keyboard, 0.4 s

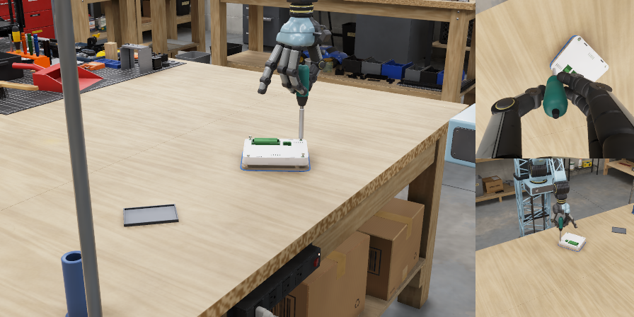R 160 415 1597, 1 100 -3, -84 -1 -55, 22, tips 0 -24 174, 30 12 177, 0 22 177, -30 99 175. Camera 602, 0 36 93, 100 1 0

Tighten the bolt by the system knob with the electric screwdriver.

> f1 x15 middle 0 0 -1
